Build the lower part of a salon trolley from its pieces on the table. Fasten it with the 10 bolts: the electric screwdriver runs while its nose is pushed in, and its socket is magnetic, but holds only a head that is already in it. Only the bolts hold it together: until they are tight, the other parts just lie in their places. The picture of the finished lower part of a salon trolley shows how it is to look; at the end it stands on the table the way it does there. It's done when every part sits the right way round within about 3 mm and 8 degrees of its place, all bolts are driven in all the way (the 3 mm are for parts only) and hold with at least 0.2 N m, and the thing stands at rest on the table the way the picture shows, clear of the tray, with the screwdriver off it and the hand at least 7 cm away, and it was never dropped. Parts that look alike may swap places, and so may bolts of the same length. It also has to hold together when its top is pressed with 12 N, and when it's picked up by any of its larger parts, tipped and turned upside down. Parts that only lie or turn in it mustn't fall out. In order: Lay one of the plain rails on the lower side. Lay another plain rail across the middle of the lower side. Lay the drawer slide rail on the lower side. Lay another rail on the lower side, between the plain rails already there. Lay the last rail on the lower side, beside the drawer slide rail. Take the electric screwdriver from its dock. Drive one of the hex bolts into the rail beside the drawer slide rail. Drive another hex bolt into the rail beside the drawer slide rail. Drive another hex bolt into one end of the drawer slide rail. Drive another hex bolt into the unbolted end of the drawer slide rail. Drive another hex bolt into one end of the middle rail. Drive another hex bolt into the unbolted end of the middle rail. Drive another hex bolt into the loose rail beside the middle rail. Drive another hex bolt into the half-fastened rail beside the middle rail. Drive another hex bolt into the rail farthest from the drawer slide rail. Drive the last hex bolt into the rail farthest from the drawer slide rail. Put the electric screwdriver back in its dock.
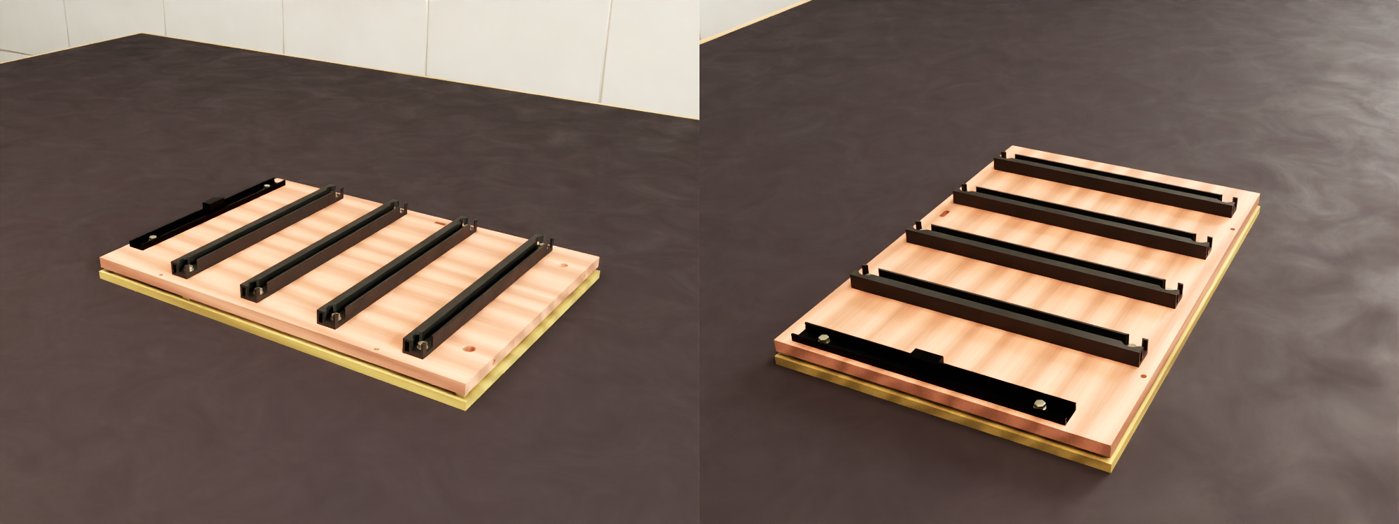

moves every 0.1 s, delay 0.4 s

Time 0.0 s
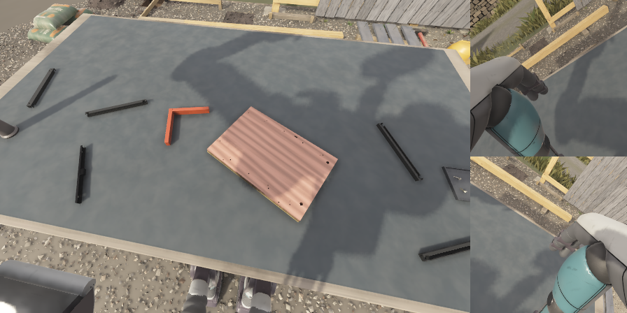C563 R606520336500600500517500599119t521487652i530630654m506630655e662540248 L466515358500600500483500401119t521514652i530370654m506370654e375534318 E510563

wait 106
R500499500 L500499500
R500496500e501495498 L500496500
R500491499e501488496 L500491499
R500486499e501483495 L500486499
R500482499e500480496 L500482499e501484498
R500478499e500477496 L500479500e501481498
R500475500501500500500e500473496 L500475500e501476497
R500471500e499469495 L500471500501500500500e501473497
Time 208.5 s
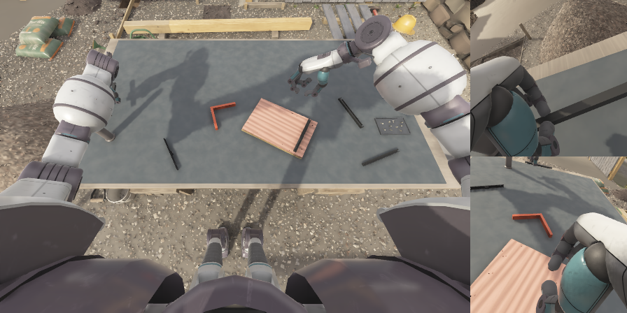C568 R564626372487595472410500543007t524538633i526578635m509555593e646587280 L353661385500599510596497526001t524458633i527428635m509444579e375612271 E500568

R468495511487505505500 L548483495517505493500e506516473
R470495512487505506500 L549482498517505493500
R470496511487505506500 L550483497517506493500
R469495510487506506500e478505518 L551485496517506493500e512516476
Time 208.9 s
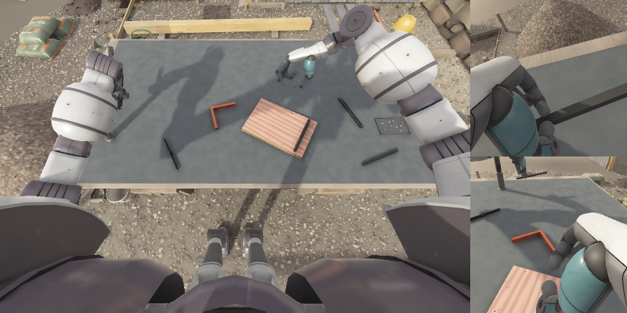C568 R551623376478588458413502549007t524538633i526578635m509555593e639590288 L370652384508595530598486518001t524458633i527428635m509444579e374616262 E500568

R467496510487506506500 L549486495518506494500
R467498510487505505500 L547486495518506494500e513515475
R467499510487505505500 L548488495517506493500
R467499511487506506500 L548488497518506493500e517515476
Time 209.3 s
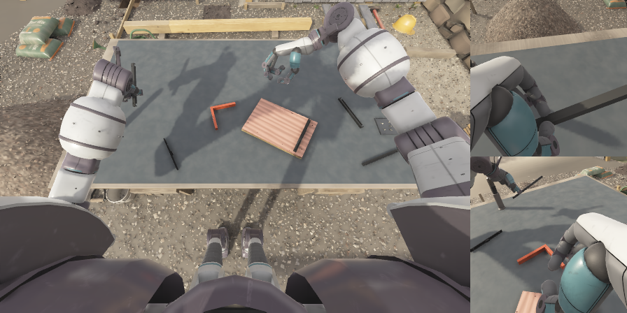C568 R536620380466574442417506556007t524538633i526578635m509555593e626594299 L394643383520582553596474503001t524458633i527428635m509444579e379625249 E500568

R468499511487506506500 L550490497518506493500
R469500510487505506500 L551490497518506494500e523516477
R469499509487505506500 L550492497518505494500e524516478
R468498509487506505500 L549494498518505493500
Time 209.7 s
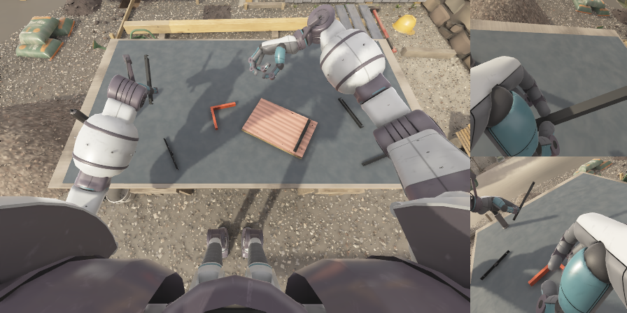C568 R521618384456558432421511560007t524538633i526578635m509555593e615597305 L415637382532564570594467488001t524458633i527428635m509444579e386631239 E500568

R468499509487506505500 L549495497518506493500e529516476
R469501510487505506500 L550495496519506494500
R469503508488505506500 L550496495519506494500e536515476
R470504505489505505500 L552498495518506494500
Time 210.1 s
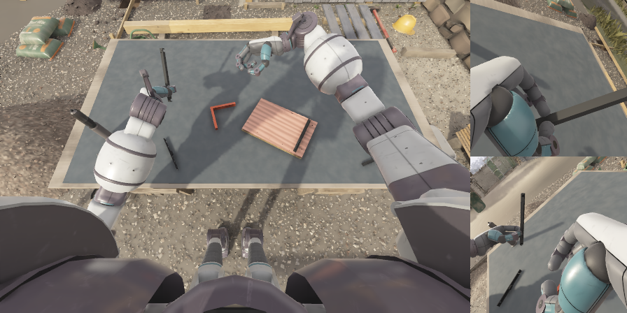C568 R509617388447542426424516563007t524538633i526578635m509555593e606599309 L434632382541545580590464474001t524458633i527428635m509444579e393636233 E500568

R472503499491504504500 L551500497518506493500t502495498e546514479
R475504493494503502500 L551504498518506493500e552513480
R480505487497502501500 L546504499516505494500
R486504486e503507492 L539504499514504495500t501495498e555508485
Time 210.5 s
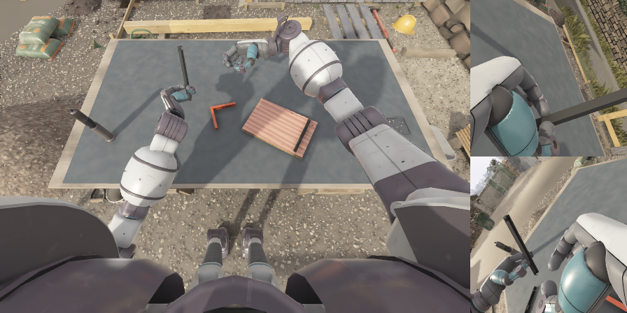C568 R495616391439523424427522565007t524538633i526578635m509555593e595603312 L455629380551520584584466457001t524458633i527428635m509444579e407643224 E500568

R491503488 L527503500510503497500
R495501494 L516503499506502498500
L507502499
R499500500
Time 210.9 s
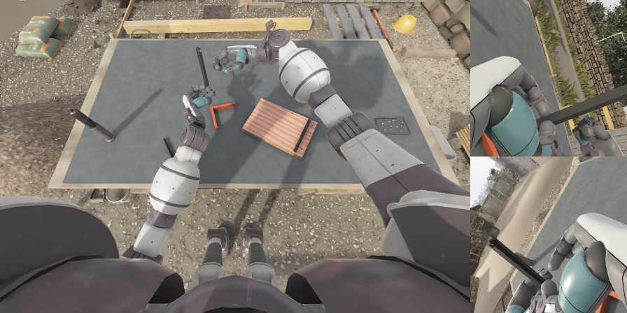C568 R485618387436515424428525565007t524538633i526578635m509555593e590607311 L476628380558495582577471444001t525458633i527428635m509444579e428648216 E500568

R500500500 L501500501501500500500
hold
L500500500
hold
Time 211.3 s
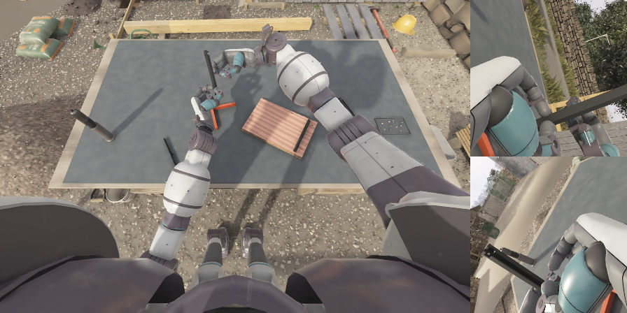C568 R483619385436515425429525565007t524538633i526578635m509555593e591608309 L482629379559488580575473440001t525458633i527428635m509444579e440650213 E500568

hold
Lt500495498
hold
hold
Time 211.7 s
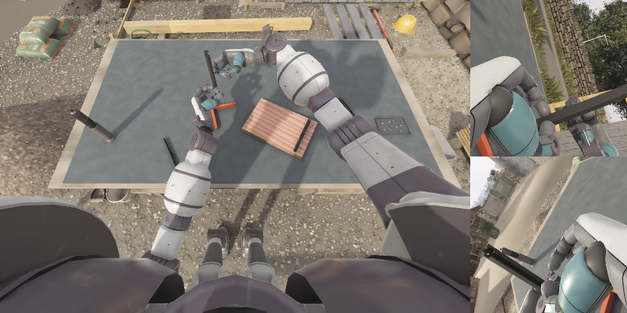C568 R483619385436515425429525566007t524538633i526578635m509555593e591608309 L482629379559487580575474440001t525458633i527428635m509444579e441650213 E500568

hold
hold
hold
hold
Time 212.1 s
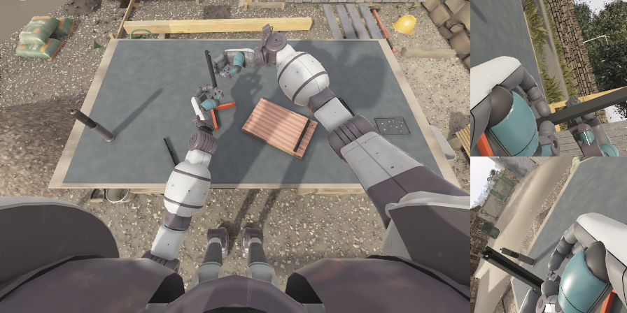C568 R483619385436515425429525566007t524538633i526578635m509555593e591608309 L482629379559487580575474440001t524458633i527428635m509444579e441650213 E500568

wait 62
Lt501495499
hold
hold
hold
hold
Lt501495498
hold
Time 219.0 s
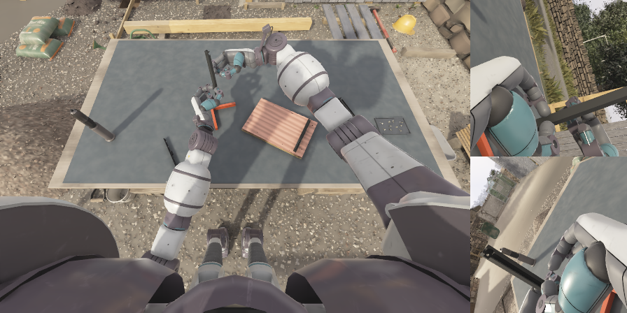C568 R483619385436515425429525566007t524538633i526578635m509555593e591608309 L482629379559487580575474440001t524457633i527428635m509444579e441650213 E500568

hold
hold
hold
hold
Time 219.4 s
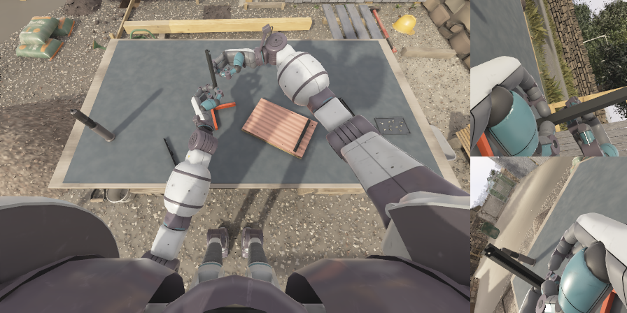C568 R483619385436515425429525566007t524538633i526578635m509555593e591608309 L482629379559487580575474440001t524457633i527428635m509444579e441650213 E500568

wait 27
Lt501495497
hold
hold
hold
hold
hold
hold
hold
